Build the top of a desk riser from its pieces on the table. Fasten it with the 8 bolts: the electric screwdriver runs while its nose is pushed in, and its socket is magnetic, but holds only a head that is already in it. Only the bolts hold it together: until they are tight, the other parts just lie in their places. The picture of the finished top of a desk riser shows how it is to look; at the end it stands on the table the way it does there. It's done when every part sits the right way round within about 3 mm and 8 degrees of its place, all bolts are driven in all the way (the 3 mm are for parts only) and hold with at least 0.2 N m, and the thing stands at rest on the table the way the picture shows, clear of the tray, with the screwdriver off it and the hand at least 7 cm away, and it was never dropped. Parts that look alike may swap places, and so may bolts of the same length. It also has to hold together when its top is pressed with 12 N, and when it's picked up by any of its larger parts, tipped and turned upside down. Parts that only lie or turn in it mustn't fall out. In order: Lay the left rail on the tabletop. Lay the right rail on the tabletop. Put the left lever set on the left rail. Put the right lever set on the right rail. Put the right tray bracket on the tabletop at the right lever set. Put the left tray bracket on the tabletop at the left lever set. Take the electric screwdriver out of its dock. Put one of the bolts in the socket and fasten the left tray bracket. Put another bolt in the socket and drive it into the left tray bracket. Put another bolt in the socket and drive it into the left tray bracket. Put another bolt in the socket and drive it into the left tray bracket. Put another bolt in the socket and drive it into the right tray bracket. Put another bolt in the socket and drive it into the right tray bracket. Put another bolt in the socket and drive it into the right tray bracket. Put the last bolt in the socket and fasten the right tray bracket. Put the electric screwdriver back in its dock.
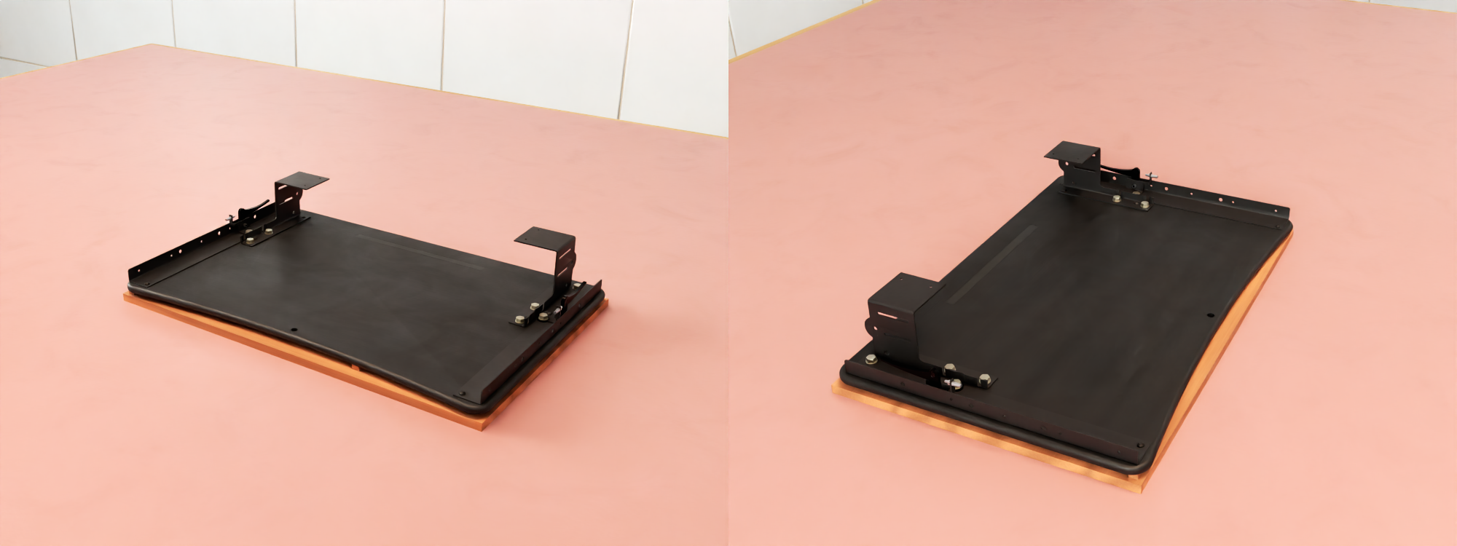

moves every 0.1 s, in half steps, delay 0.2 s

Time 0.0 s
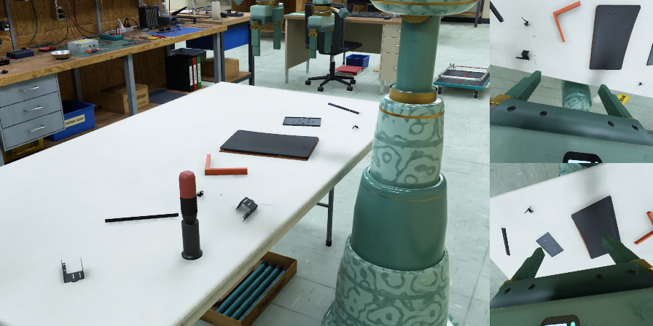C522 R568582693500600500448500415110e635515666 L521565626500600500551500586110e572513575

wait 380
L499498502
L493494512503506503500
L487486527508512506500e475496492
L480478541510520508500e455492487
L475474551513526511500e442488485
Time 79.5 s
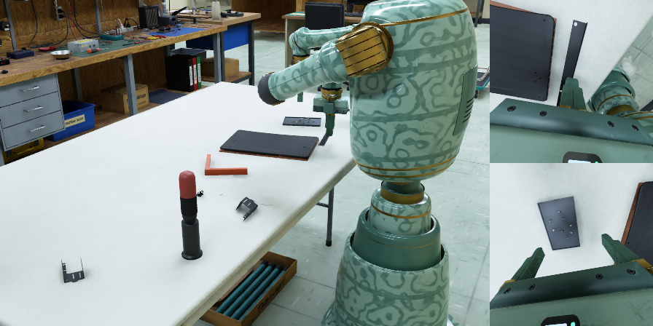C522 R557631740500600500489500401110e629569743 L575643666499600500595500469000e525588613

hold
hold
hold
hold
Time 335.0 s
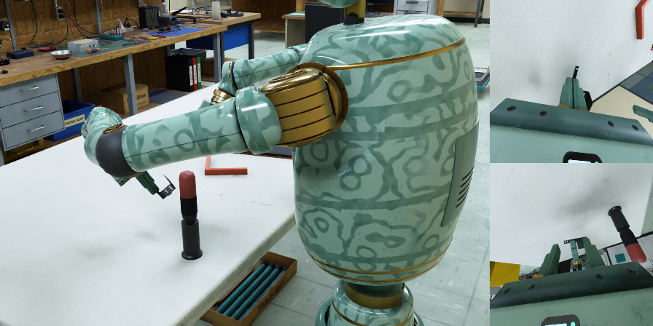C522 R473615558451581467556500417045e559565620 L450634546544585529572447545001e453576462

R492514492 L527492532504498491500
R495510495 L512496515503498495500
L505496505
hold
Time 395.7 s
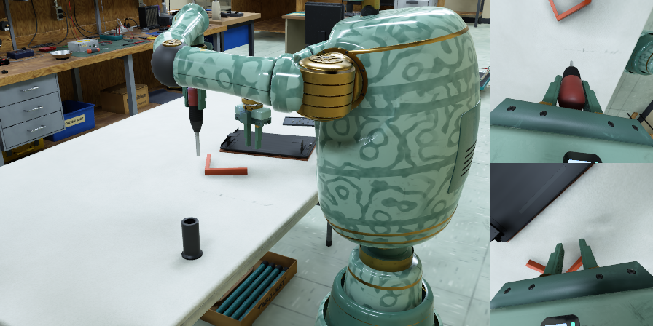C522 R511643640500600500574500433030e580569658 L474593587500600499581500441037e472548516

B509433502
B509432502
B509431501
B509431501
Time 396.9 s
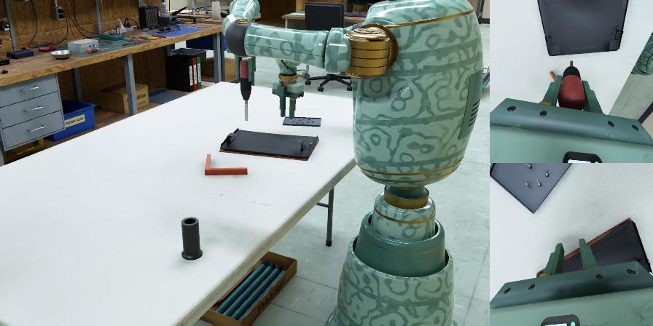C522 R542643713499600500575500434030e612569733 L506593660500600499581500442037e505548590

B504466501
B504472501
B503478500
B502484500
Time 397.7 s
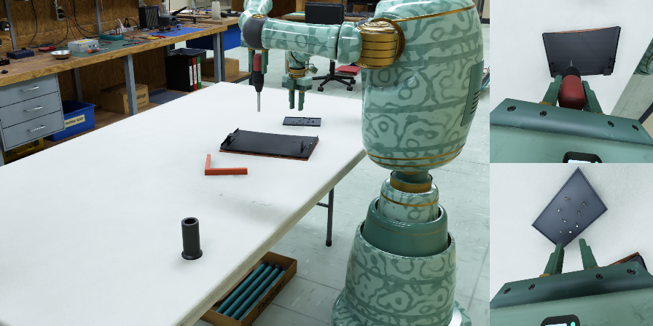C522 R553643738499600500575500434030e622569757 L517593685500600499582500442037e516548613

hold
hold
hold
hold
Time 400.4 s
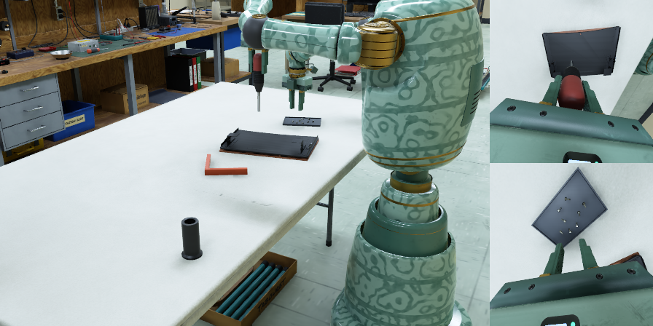C522 R553643738500600500575500434030e622569757 L516593685500600499582500442037e516548613

R512504505500478500492
R520510511500462500500
R524514518500448500496
R529514521500436500500
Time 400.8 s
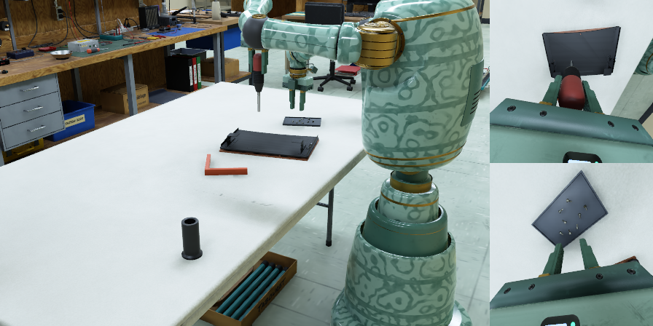C522 R554643739500600500580500441025e623569757 L516593685500600499582500442037e516548613

R531516523500432500500
R533518522500428500500
R533518522502428499500
R531516521502434499500
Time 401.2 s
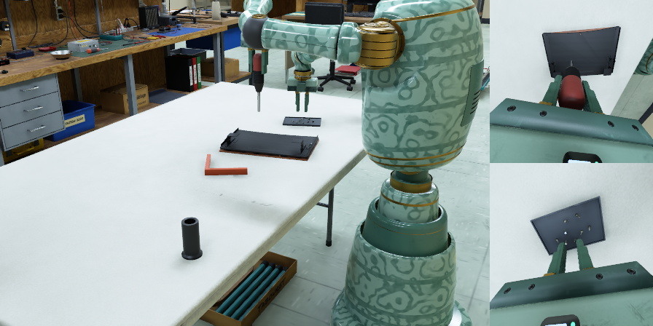C522 R559646742500600500597500475021e629571758 L516593685500600499582500442037e516548613

R528514517500440500500
R523512515500456500500
R515508510500470500500
R507504504500484500500
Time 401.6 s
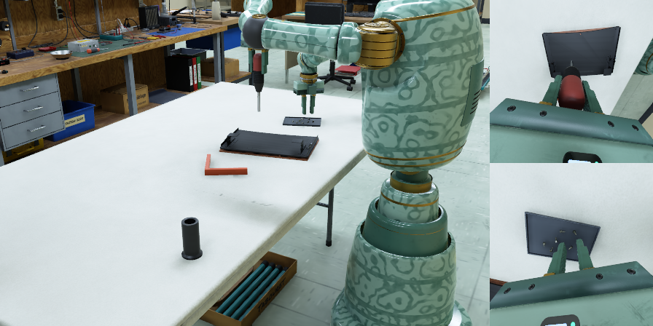C522 R567650747500600500595500530021e635573759 L516593685500600499582500442037e516548613

R502500501
hold
hold
hold
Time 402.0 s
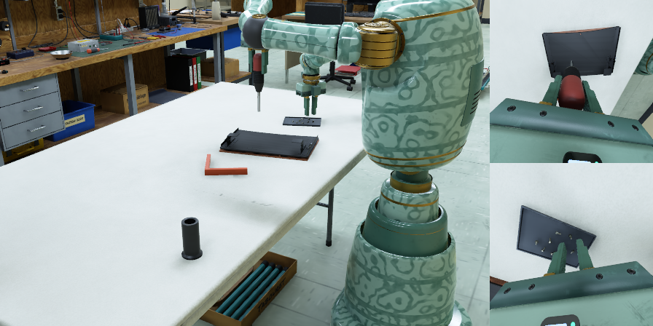C522 R569652749500600500590500543021e637574759 L516593685500600499582500442037e516548613

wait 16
R502500499500500500494
R501506498
R501514498500502500495
R501520498
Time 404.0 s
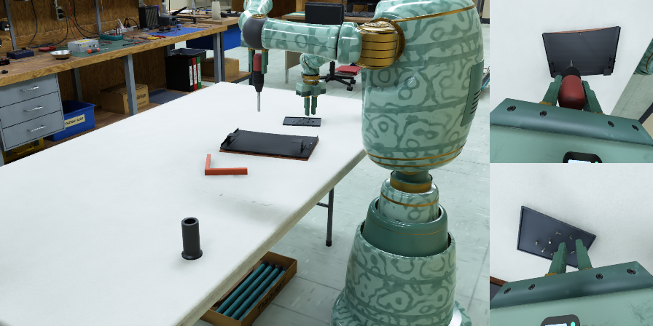C522 R569652749500600500590500543019e637574759 L516593685500600499582500442037e516548613

R502522499501502502500
R502518499
R500512500
R500508500
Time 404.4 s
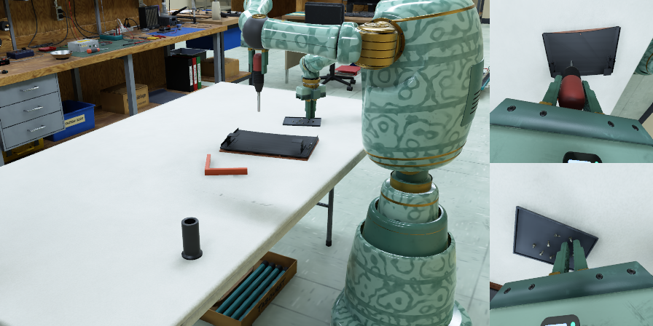C522 R569656748500600500591500542010e637576758 L516593685500600499582500442037e516548613

R502506499
hold
hold
hold
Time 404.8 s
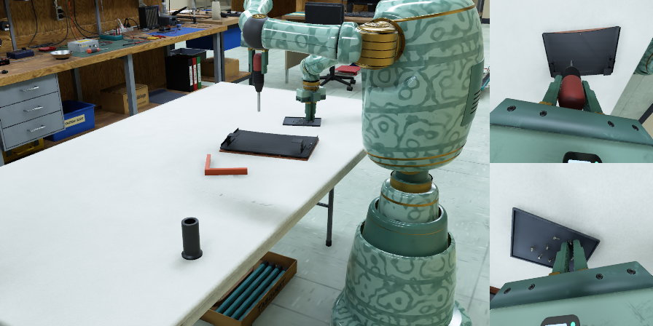C522 R568658749499600500591501542010e637577758 L517592685500600499582500442037e516548613

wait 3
R502504499500500500497
R502502499
R499502498500500500497
hold
R499500498
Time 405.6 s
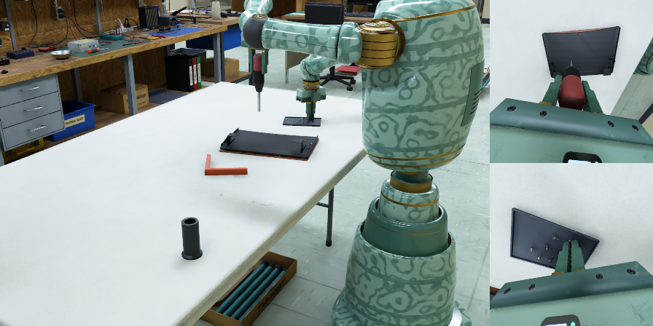C522 R569658749499600500591501541004e637577758 L517592685500600499582500442037e516548613

R501490498
R503478497
R502470499500500500509
R500470500
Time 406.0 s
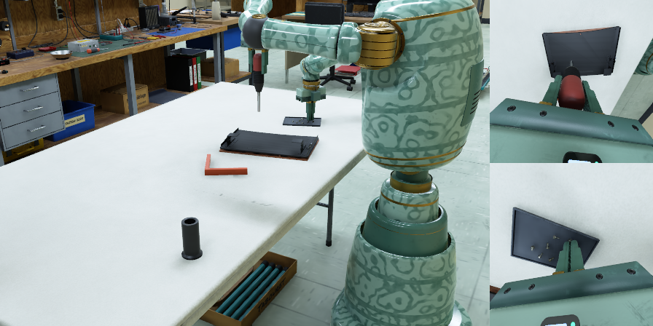C522 R569657748500600500591500542002e637577758 L516593685500600499582500442037e516548613

R498482501
hold
hold
hold
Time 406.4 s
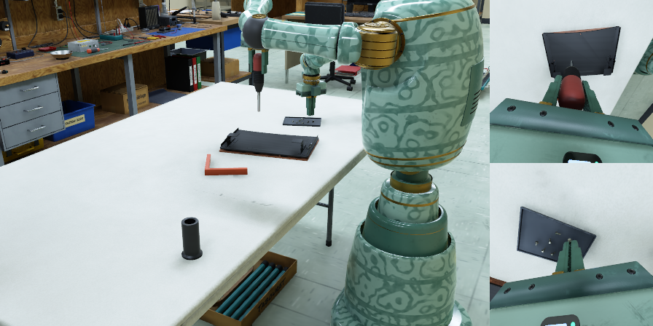C522 R569652749500600500591500542003e637574759 L516593685500600499582500442037e516548613

hold
R501498498
hold
R502498499
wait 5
R500498500500500500490
R496498495503498503500 L505496505
R492496488507496509500 L509496512
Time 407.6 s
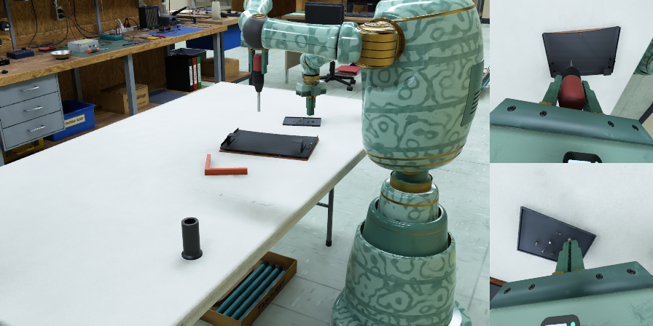C522 R569652749500600500591500542003e637574759 L516593685500600499582500442037e516548613

R486496479512494515500e505496503 L517498522
R480494472517490522500 L524498533
R474492466520488526500 L529498544
R473490464523486529500 L535496553
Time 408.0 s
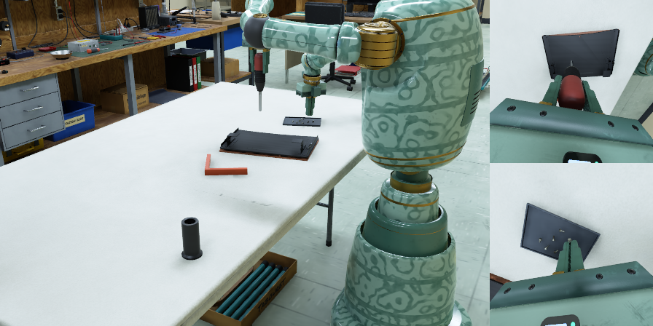C522 R567651746494600505590503544002e638574759 L518593688500600499582500442037e517548616

R471490462527486530500 L539496558
R470488460527486530500 L540496562
R468486459528486527500 L535496561
R469486461528486527500 L532498556
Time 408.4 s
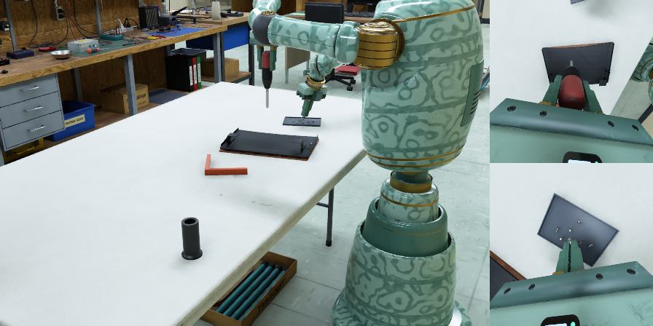C522 R560650739473594520583512554002e639576759 L525593698500600499582499442037e523547627

R468486459531488529500 L529500546
R472486458530488527500 L524504535
R472486458530488527500 L515506525
R472484460532490526500 L508506514
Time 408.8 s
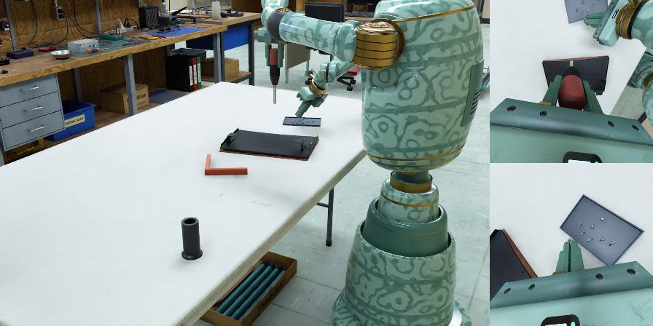C522 R553647731452581535574516565002e635583756 L532593710500600499582499442037e534547639

R470484458532490526500 L504506507
R468484459532492526500 L502504501
R470484460534492524500
R474484459534494524500
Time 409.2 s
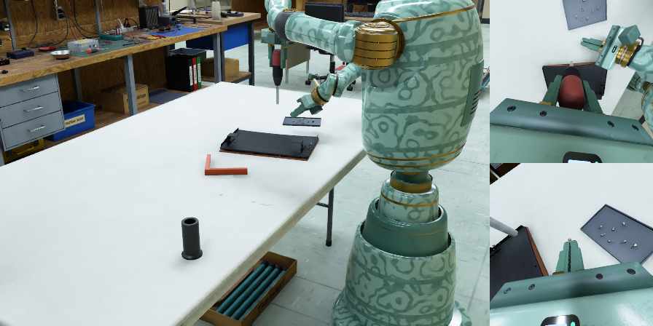C522 R548644724437563546567514573002e629592750 L534595714500600499582500442037e539548642

R473484464531494523500
R471486471529494521500e466520466
R472488483521496515500
R474490495515498510500
